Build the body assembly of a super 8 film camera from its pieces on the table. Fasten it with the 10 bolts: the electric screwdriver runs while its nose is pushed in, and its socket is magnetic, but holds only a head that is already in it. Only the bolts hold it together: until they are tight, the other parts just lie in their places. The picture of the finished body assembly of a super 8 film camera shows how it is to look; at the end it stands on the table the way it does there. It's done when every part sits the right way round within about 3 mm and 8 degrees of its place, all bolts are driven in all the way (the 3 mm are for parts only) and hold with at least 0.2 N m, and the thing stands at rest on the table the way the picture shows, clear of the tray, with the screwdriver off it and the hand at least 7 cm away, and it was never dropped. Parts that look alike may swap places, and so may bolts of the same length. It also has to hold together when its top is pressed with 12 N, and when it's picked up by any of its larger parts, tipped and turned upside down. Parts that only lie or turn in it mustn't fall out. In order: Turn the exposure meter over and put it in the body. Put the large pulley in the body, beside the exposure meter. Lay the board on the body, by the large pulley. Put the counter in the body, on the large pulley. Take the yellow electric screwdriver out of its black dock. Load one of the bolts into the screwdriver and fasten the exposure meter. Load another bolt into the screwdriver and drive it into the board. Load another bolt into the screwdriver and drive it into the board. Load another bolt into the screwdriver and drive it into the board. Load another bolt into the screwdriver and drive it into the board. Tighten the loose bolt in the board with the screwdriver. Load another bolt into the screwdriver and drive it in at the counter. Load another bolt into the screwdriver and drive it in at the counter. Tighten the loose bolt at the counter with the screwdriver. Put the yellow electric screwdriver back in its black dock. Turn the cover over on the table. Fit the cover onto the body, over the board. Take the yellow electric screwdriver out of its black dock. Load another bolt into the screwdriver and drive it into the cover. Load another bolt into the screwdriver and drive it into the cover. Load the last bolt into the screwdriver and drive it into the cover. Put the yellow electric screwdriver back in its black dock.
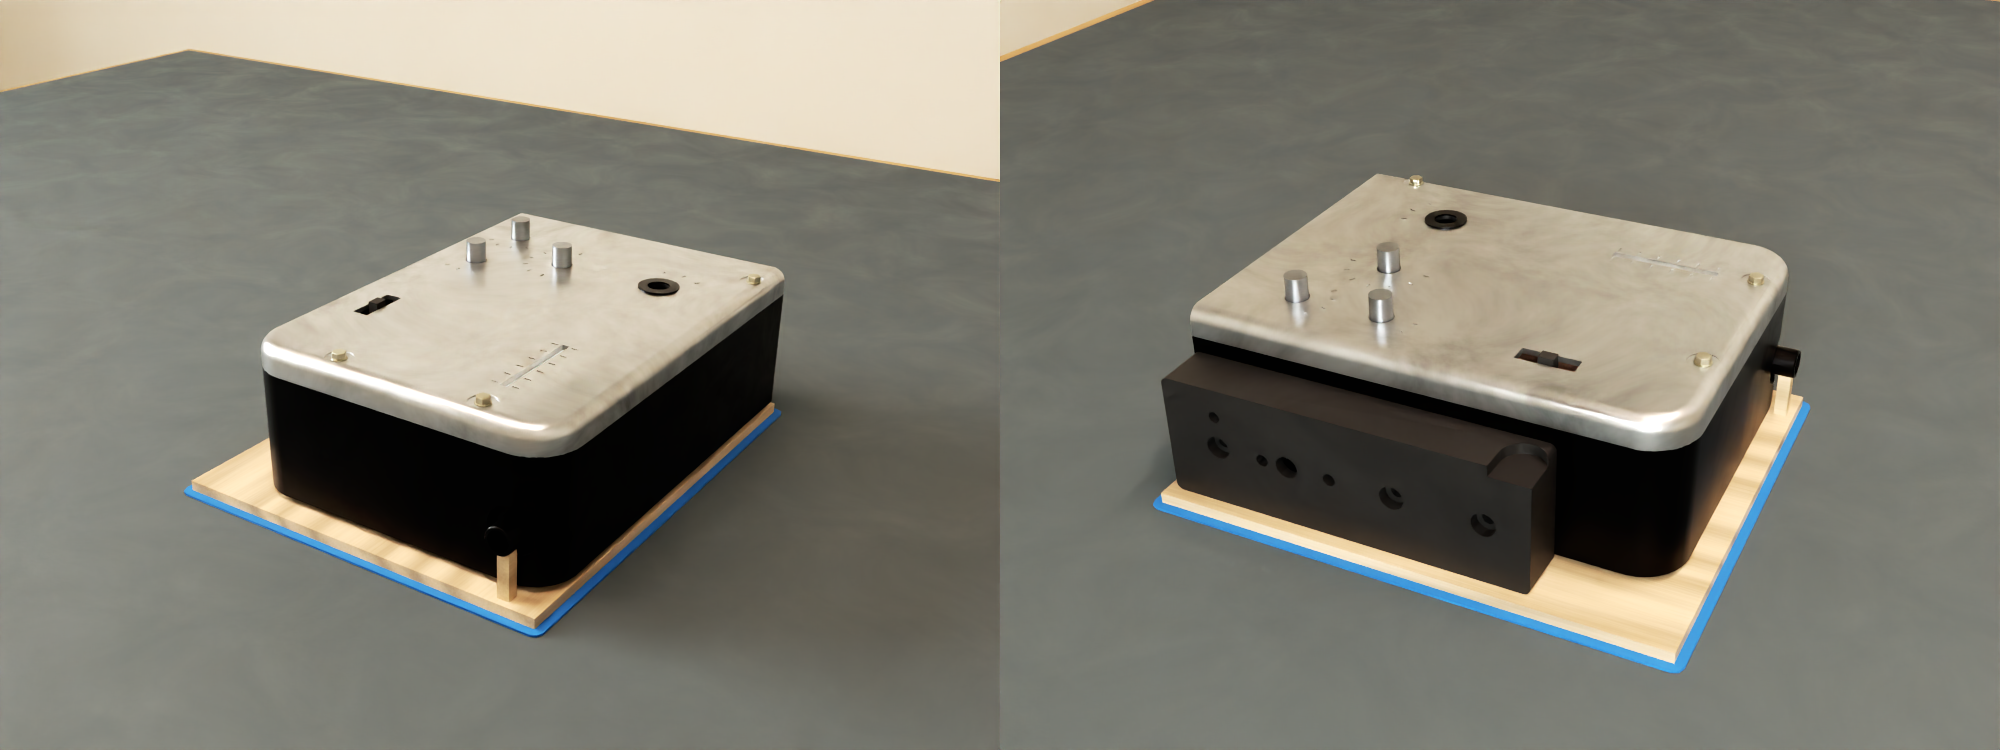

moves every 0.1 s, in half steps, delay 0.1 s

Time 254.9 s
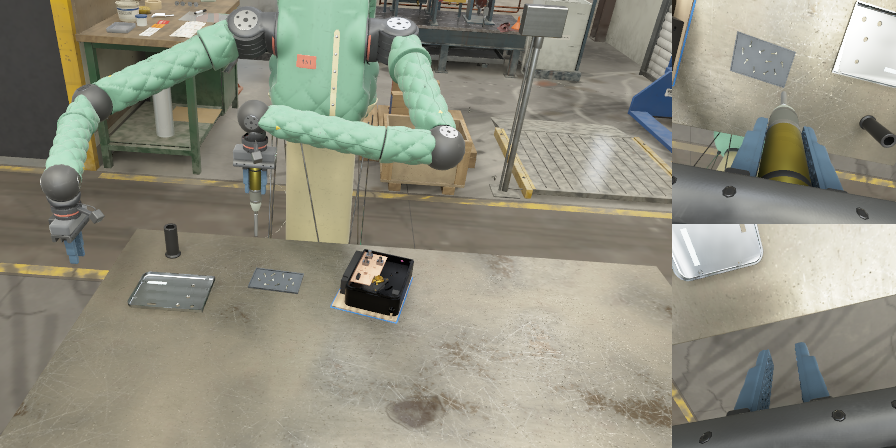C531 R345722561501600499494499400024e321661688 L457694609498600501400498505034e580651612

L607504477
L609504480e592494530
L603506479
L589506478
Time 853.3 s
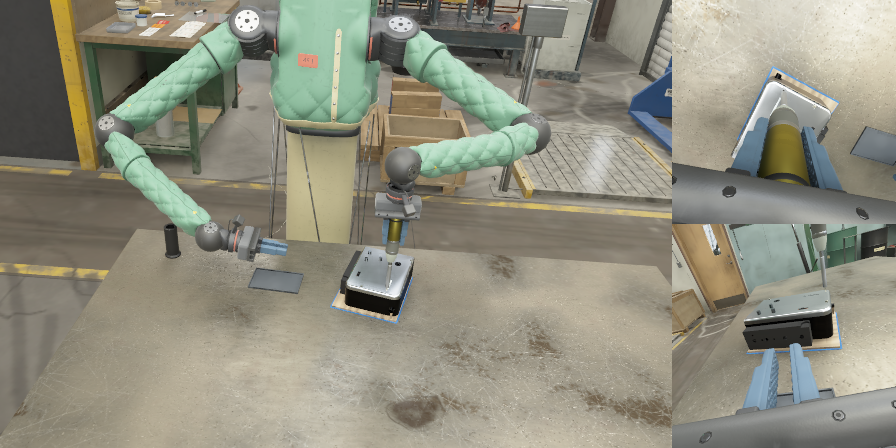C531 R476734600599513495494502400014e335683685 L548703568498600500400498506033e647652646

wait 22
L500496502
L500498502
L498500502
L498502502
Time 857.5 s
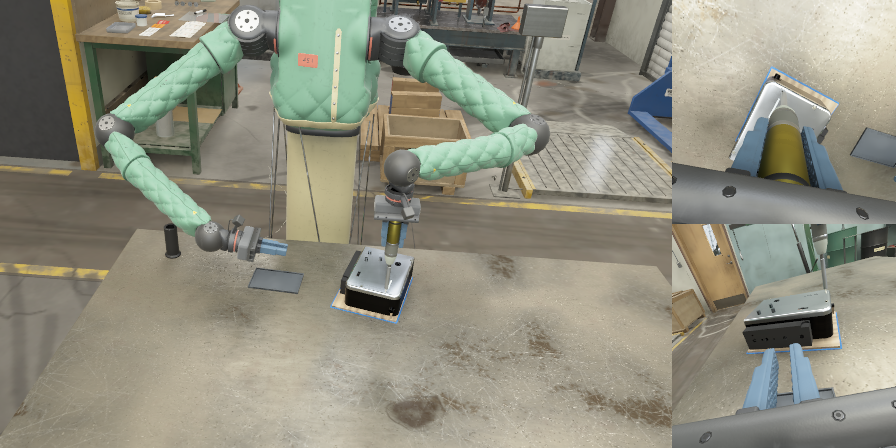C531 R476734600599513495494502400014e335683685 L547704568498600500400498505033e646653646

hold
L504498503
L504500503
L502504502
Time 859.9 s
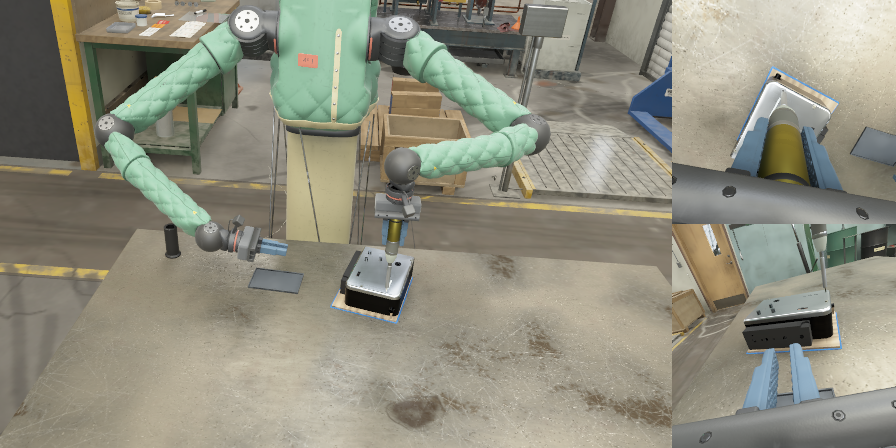C531 R477734600599513495494502400014e335683685 L547703567498600500400498506033e646653646

hold
hold
hold
hold
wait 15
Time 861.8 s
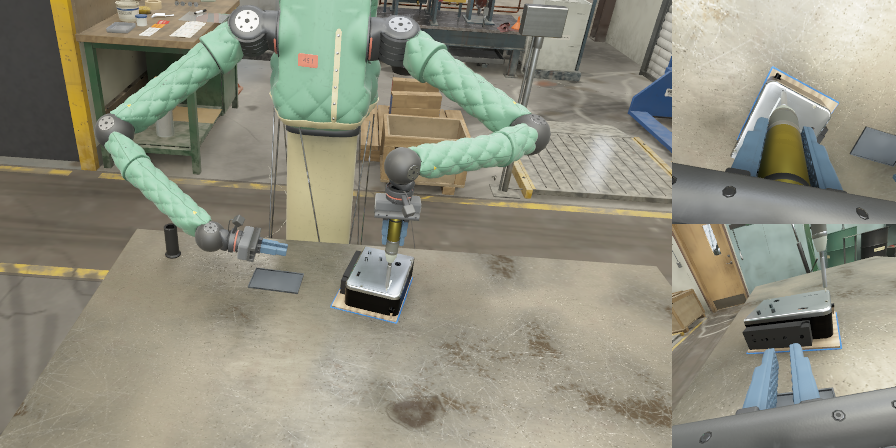C531 R476734600599513495494502400014e335683685 L547703568498600500400498506033e646653646

hold
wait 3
L499496504
L499498504
L500500502
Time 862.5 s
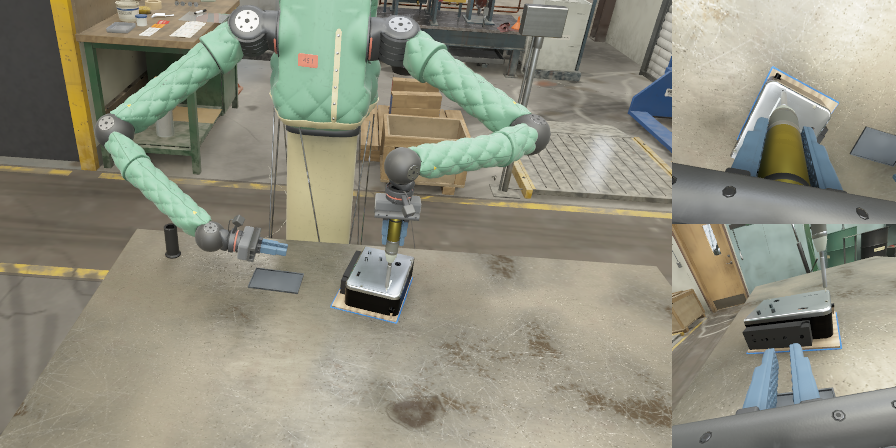C531 R476734600599513495494502400014e335683685 L547703568498600500400498506033e646653646

L500502502
L500502502
L500502502
L500506502
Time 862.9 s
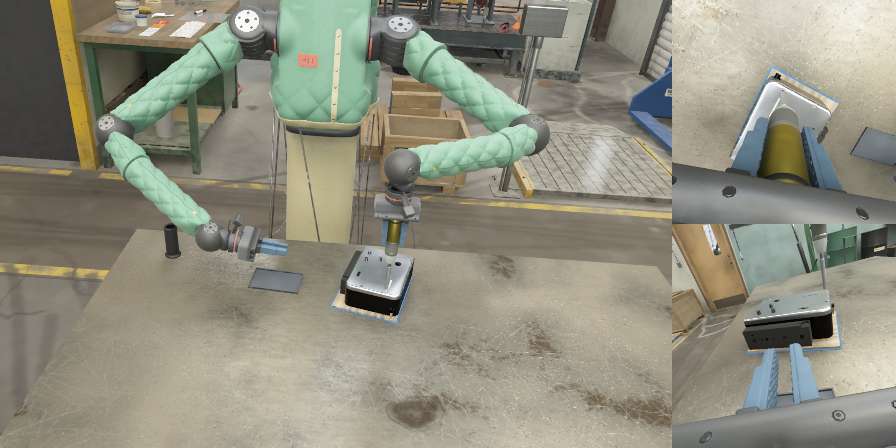C531 R476734600599513495494502400014e335683685 L547704568498600500400498506033e646653646

L500508502
L500508502
L500508500
hold
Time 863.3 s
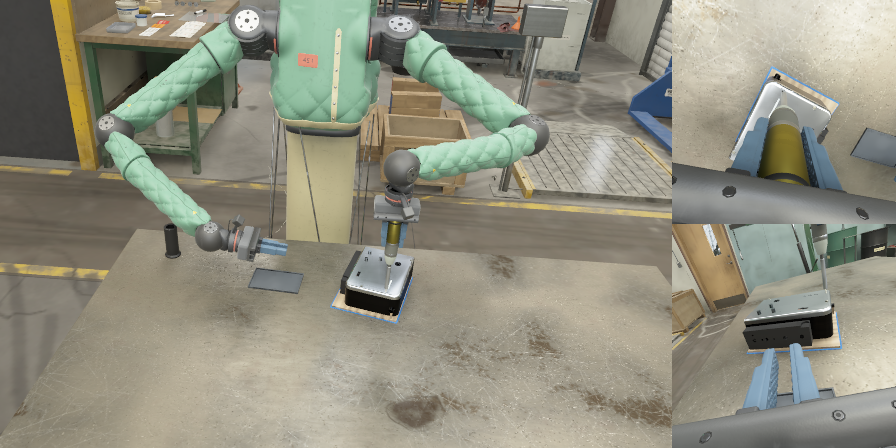C531 R476734600599513495494502400014e335683685 L547705568498600500400498505033e646653646

L502506502
hold
hold
hold
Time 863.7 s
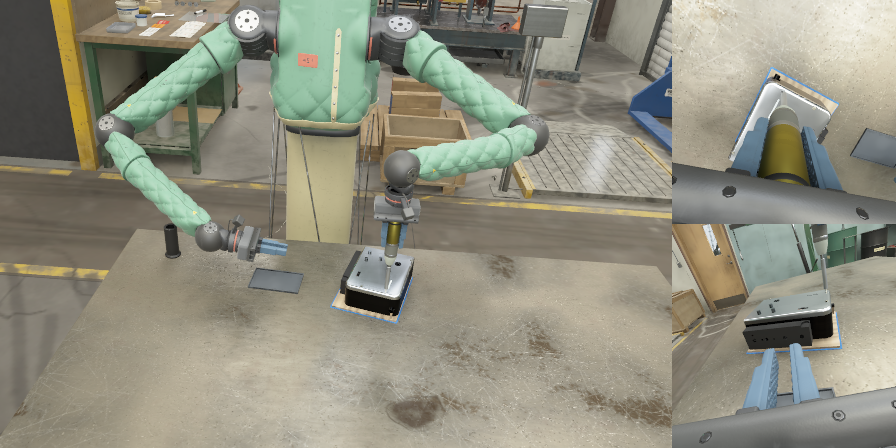C531 R476734600599513495494502400014e335683685 L547705567498600500400498505033e646654646

hold
L500502502
L500498502
L501494504
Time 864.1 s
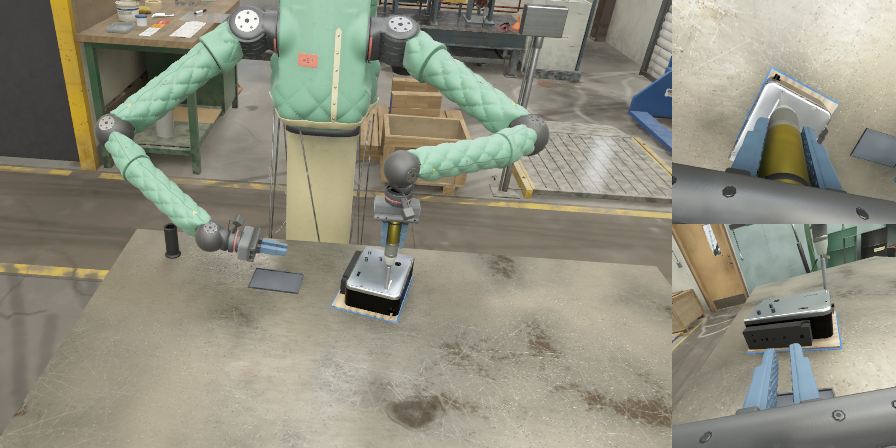C531 R476734600599513495494502400014e335683685 L547705567498600500400498505033e646654646

L503490505
L503494505
L503496505
L503500505
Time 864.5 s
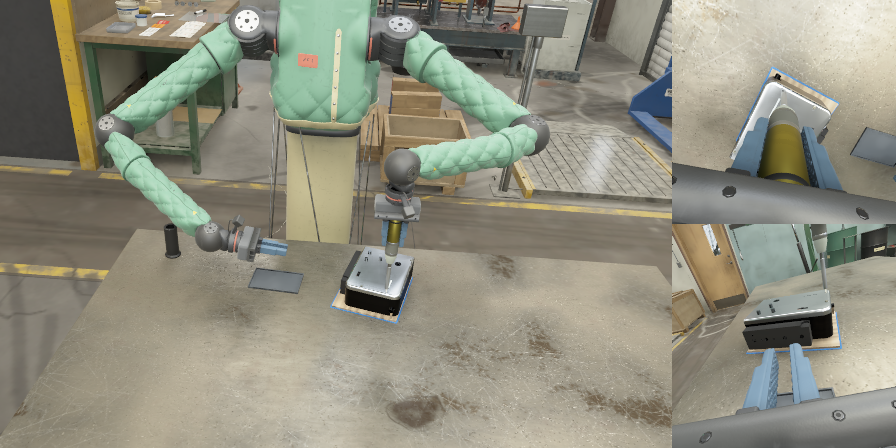C531 R476734600599513495494502400014e335683685 L547704567498600500400498506033e646653646

L502502502
L500504502
L500506502
L500508502e491502492
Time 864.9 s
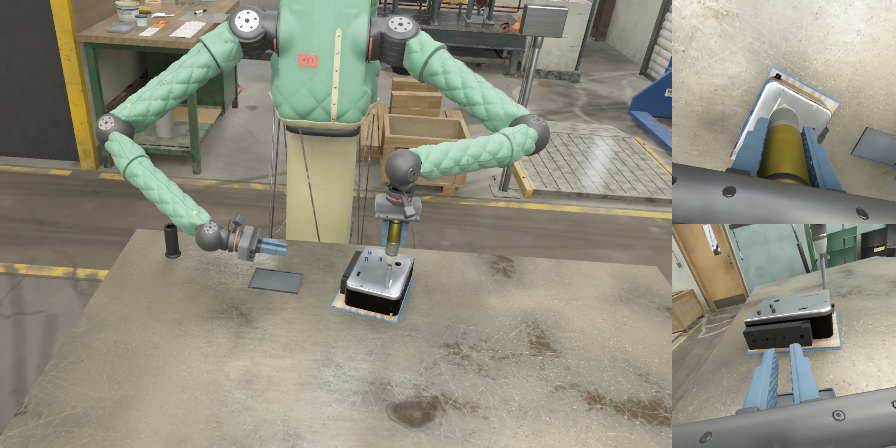C531 R476734600599513495494502400014e335683685 L548704568498600500400498506033e646653647

L502508500
hold
L504508503
hold
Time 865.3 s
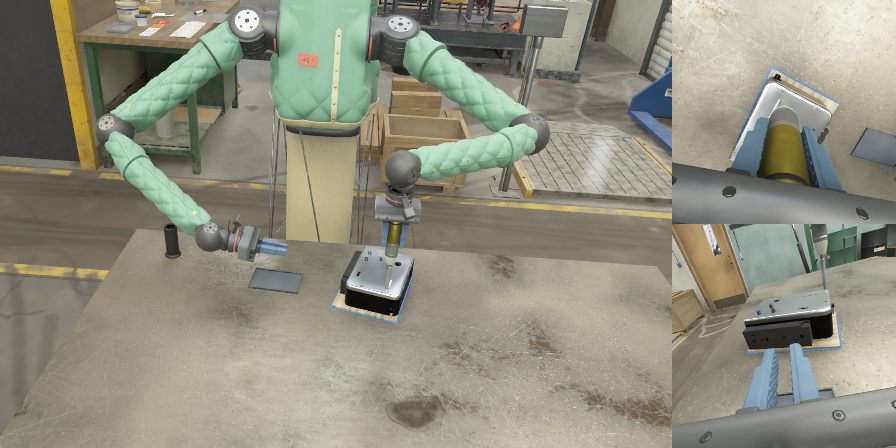C531 R476734600599513495494502400014e335683685 L547705567497600500400497506033e646653647

hold
hold
hold
hold
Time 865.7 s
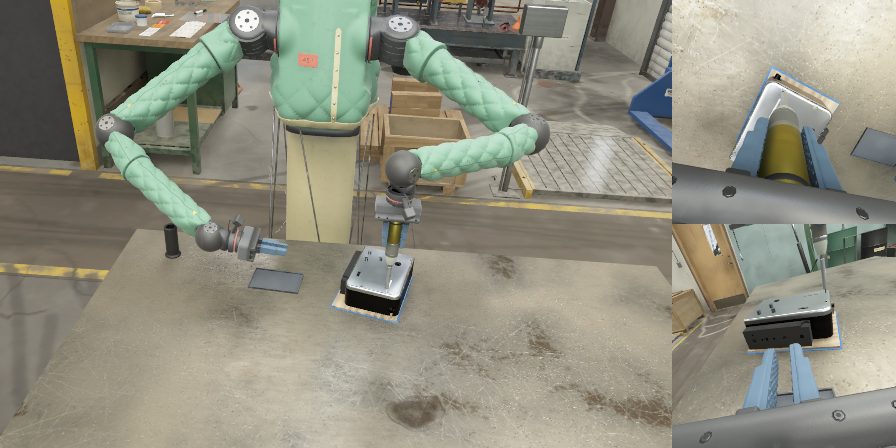C531 R476734600599513495494502400014e335683685 L548705567497600501400497506033e646653647

L501506504
hold
L502498502
L502496502
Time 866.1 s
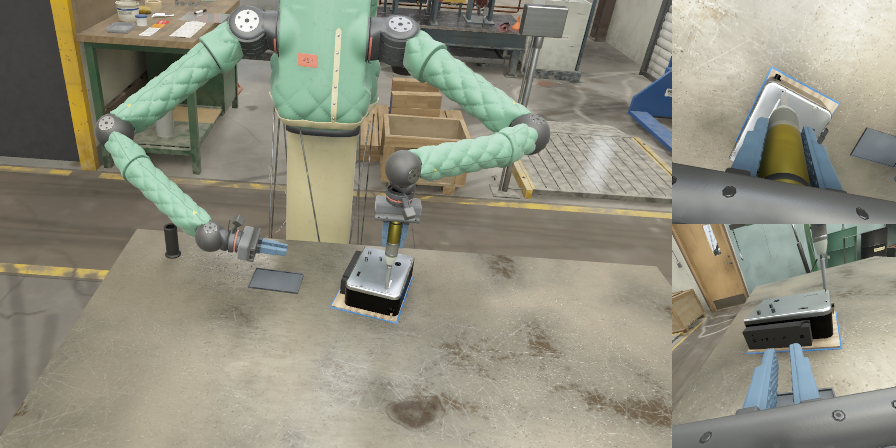C531 R476734600599513495494502400014e335683685 L548705567497600500400497505033e646653647

L503492505
L503492505
L501492504
L497490504
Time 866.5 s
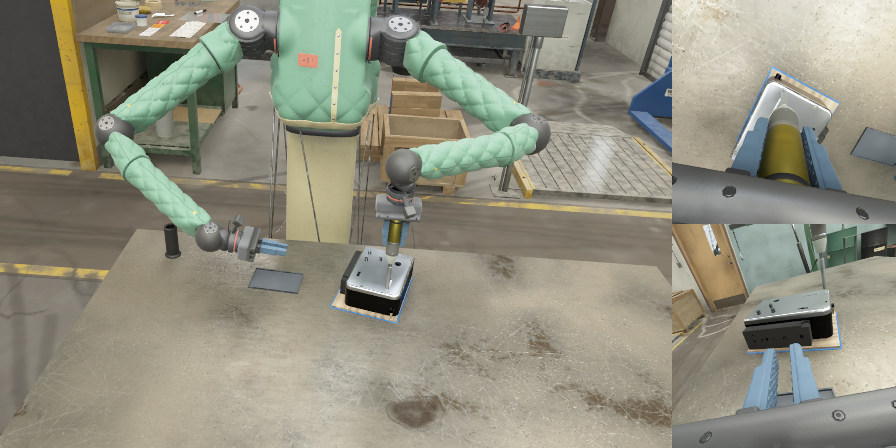C531 R476734600599513495494502400014e335683685 L548704568498600500400498505033e647652647

hold
hold
hold
hold
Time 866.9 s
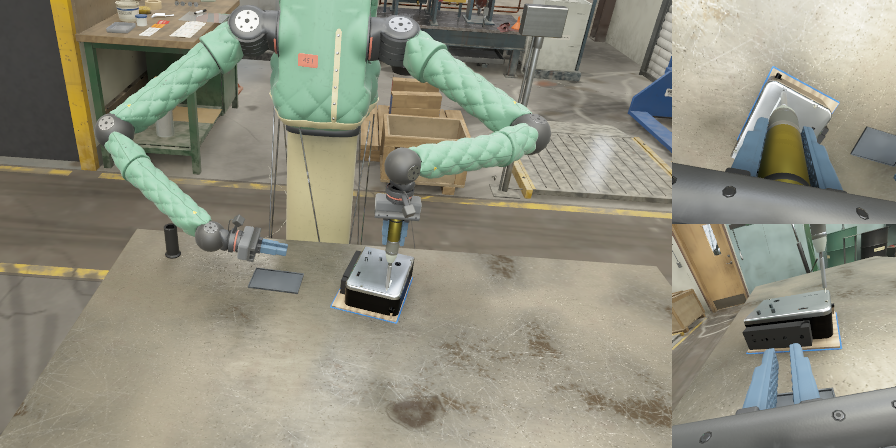C531 R476734600599513495494502400014e335683685 L548703568498600500400498506033e647652646

hold
hold
hold
hold
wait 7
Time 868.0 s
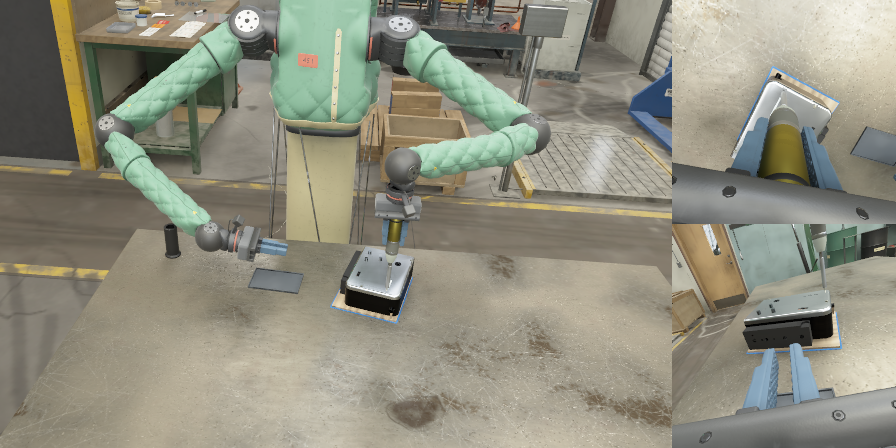C531 R476734600599513495494502400014e335683685 L548703568498600500400498506033e647652646

hold
hold
hold
hold
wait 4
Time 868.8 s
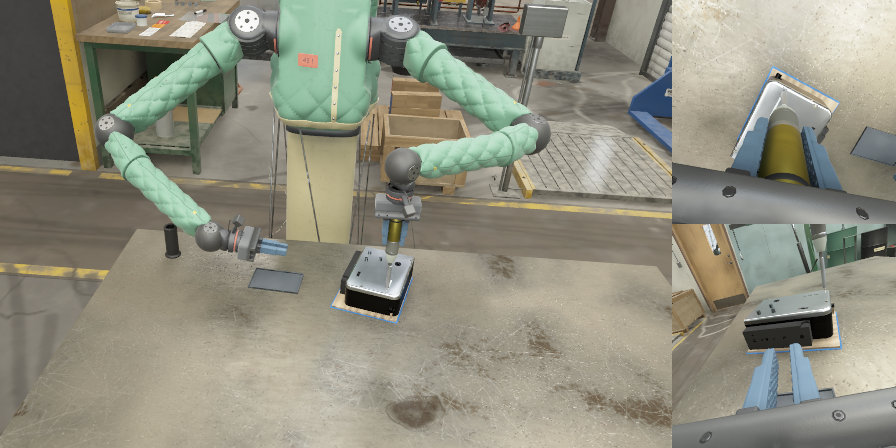C531 R476734600599513495494502400014e335683685 L548703568498600500400498506033e647652646

hold
hold
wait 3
L500496500
L498498500
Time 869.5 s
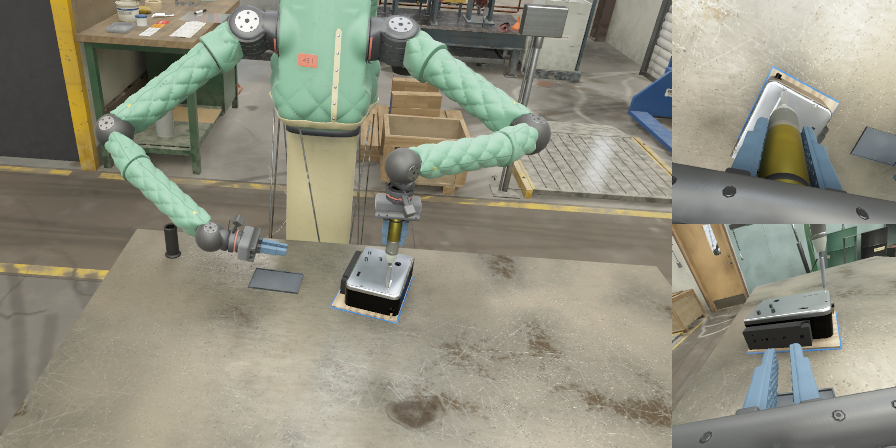C531 R476734600599513495494502400014e335683685 L548703568498600500400498506033e647652646

L498502500
L498502500
L500502502
L500506502
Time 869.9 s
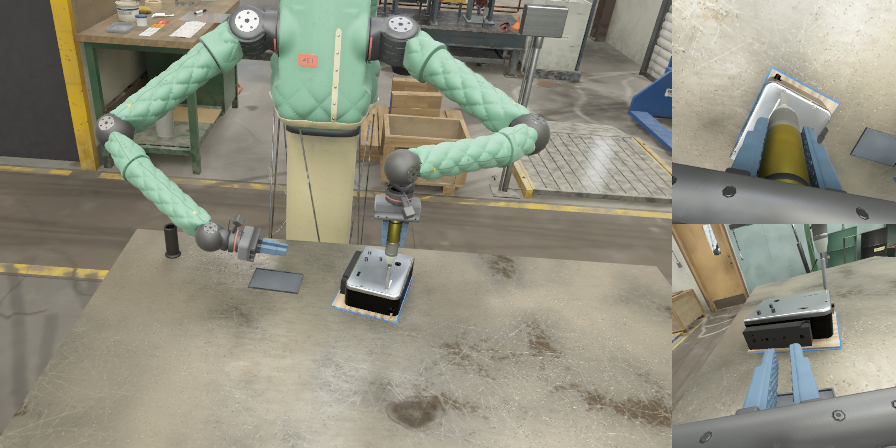C531 R476734600599513495494502400014e335683685 L547704567498600501400498505033e646653646

L499508504
L499508504
L500508502
L502508502
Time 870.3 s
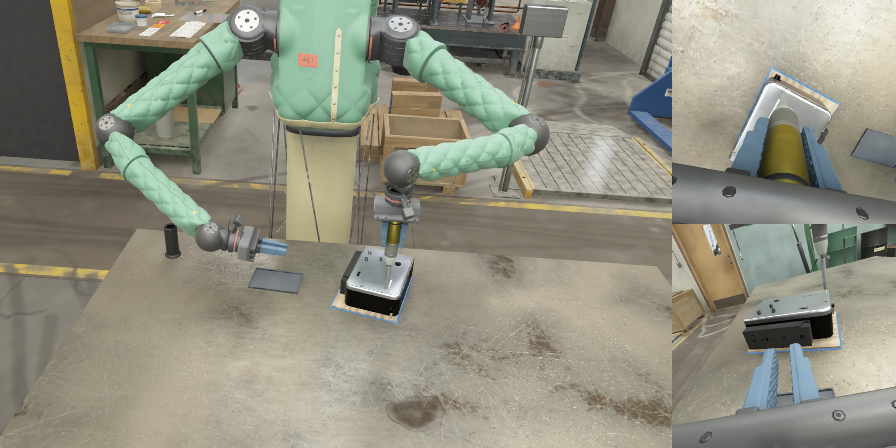C531 R476734600599513495494502400014e335683685 L547705567498600500400498505033e646653646

hold
hold
hold
hold
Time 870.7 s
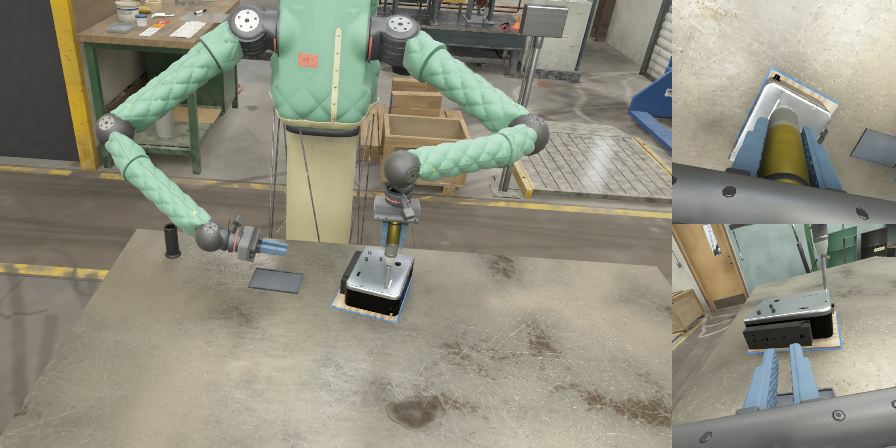C531 R476734600599513495494502400014e335683685 L547705567498600500400498505033e646653646

hold
hold
hold
hold
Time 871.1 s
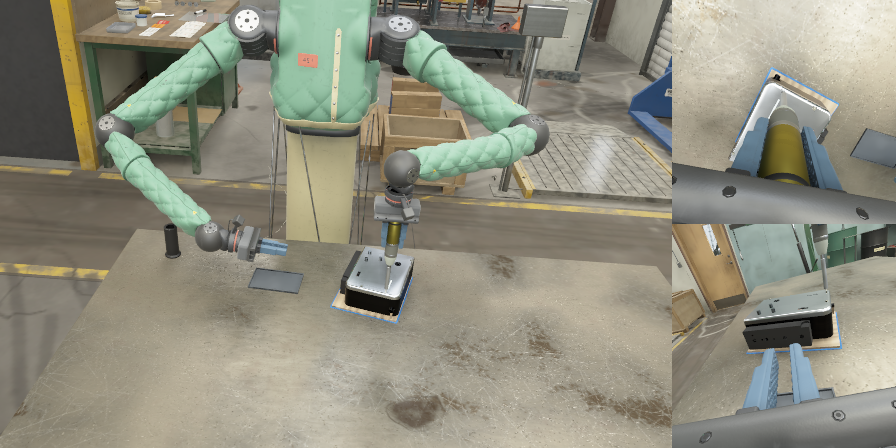C531 R476734600599513495494502400014e335683685 L547705567498600500400498505033e646653646

hold
hold
hold
hold
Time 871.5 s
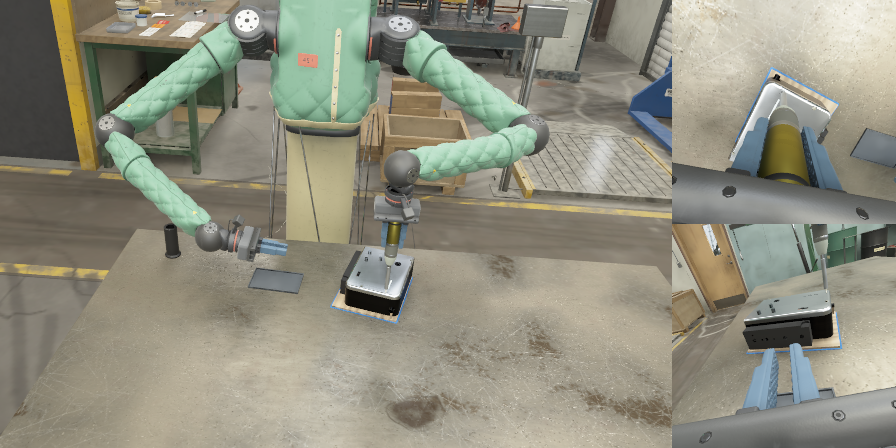C531 R476734600599513495494502400014e335683685 L547705567498600500400498505033e646653646

hold
hold
hold
hold
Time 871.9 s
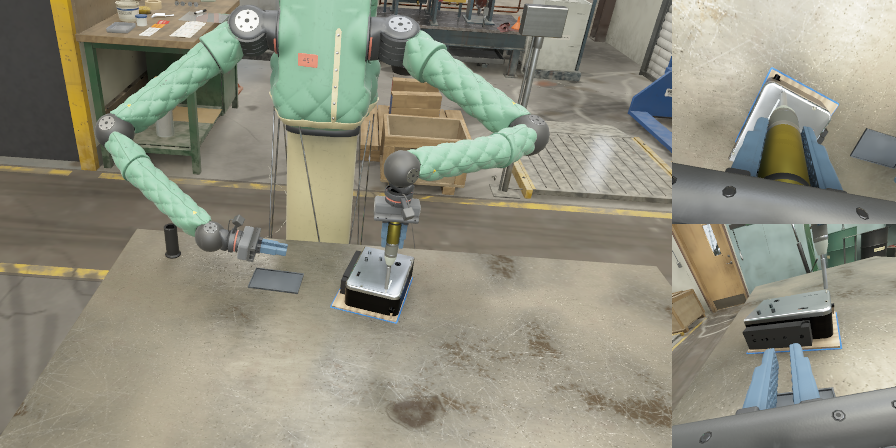C531 R476734600599513495494502400014e335683685 L547705567498600500400498505033e646653646

hold
hold
hold
hold
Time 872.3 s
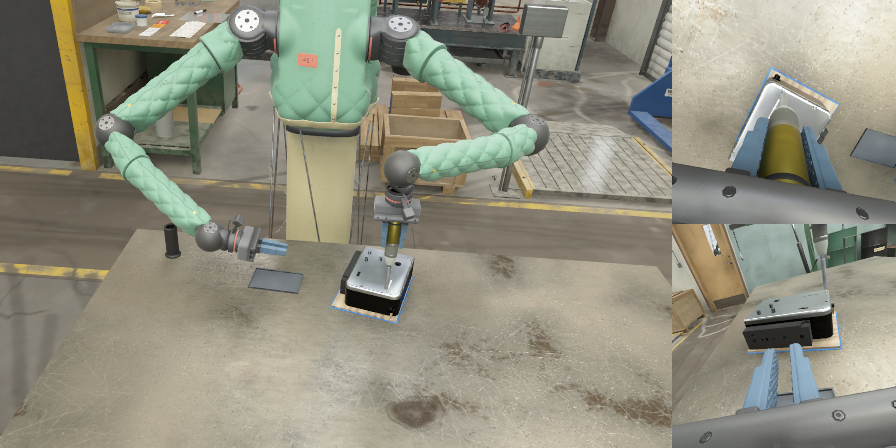C531 R476734600599513495494502400014e335683685 L547705567498600500400498505033e646653646

hold
hold
hold
hold
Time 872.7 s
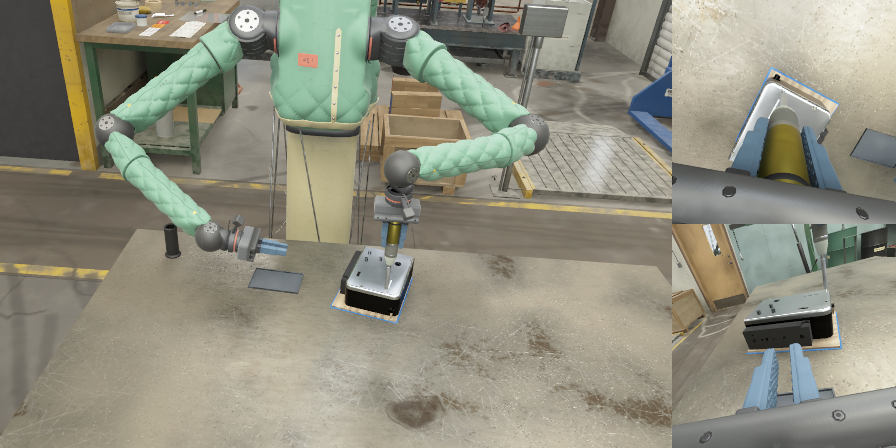C531 R476734600599513495494502400014e335683685 L547705567498600500400498505033e646653646

hold
hold
hold
hold
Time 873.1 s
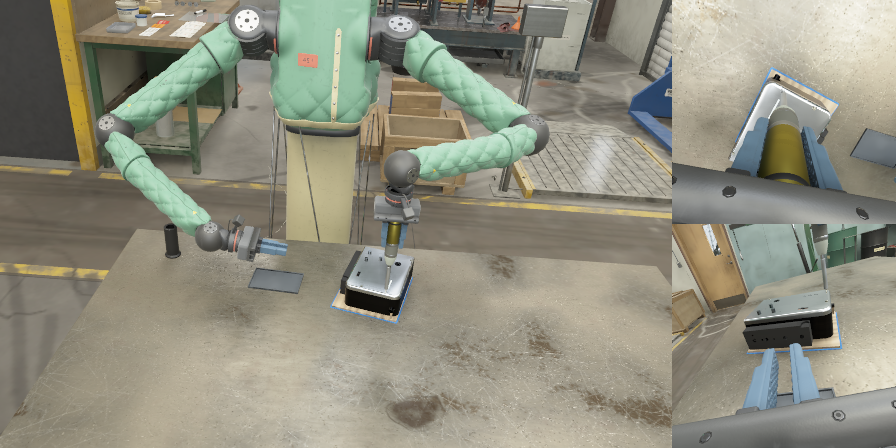C531 R476734600599513495494502400014e335683685 L547705567498600500400498505033e646653646

hold
hold
hold
hold
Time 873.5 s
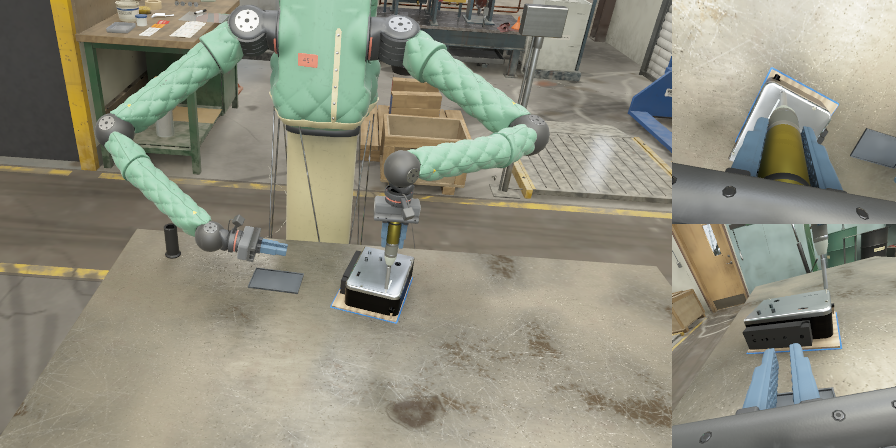C531 R476734600599513495494502400014e335683685 L547705567498600500400498505033e646653646

hold
hold
hold
hold
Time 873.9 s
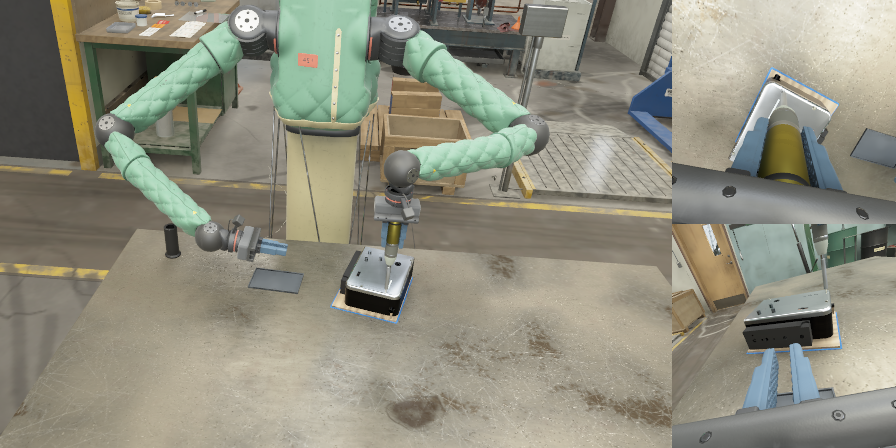C531 R476734600599513495494502400014e335683685 L547705567498600500400498505033e646653646

hold
hold
hold
hold
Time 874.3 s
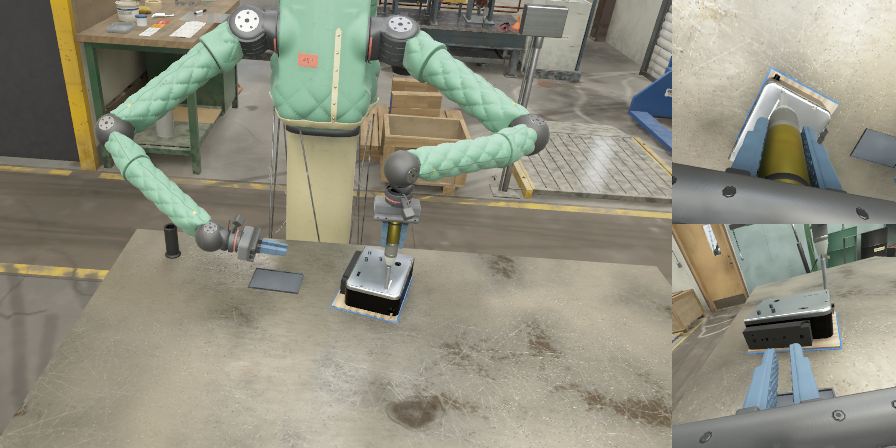C531 R476734600599513495494502400014e335683685 L547705567498600500400498505033e646653646

hold
hold
hold
hold
